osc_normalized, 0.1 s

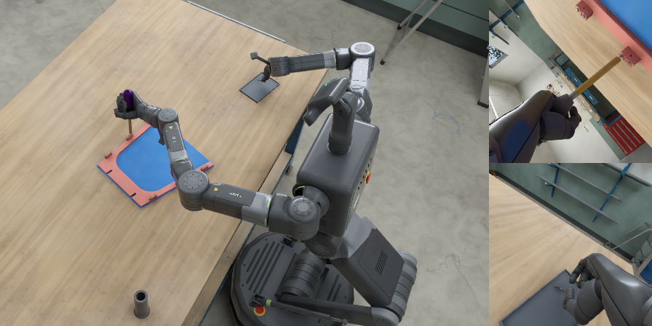R 458 -488 31, 24 2 -97, 18 -98 3, 0, tips 17 36 106, 18 58 108, 7 43 74, -10 41 66, -21 39 59. L 806 68 164, 83 54 -9, -53 84 14, 0, tips 36 -63 103, 20 -36 71, 6 -34 71, -9 -30 66, -21 -29 65. Base. Camera 1 1078 1631, 17 -57 -80, -89 -43 12

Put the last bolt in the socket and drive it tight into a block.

[0.000, 0.000, 0.000, 0.000, 0.000, 0.000, 1.00, 0.000, 0.000, 0.000, 0.000, 0.000, 0.000, 0.000, 0.000, 0.000, 0.000, 0.000, 0.000, 0.000, 0.000, 0.000, -0.003, 0.000, -0.003, 0.000, 0.000, 0.000, 1.00, 0.000, 0.000, 0.000, 0.000, 0.000, 0.000, 0.000, 0.000, 0.000, 0.000, 0.000, 0.000, 0.000, 0.000, 0.000, 0.000, 0.000, 0.000]
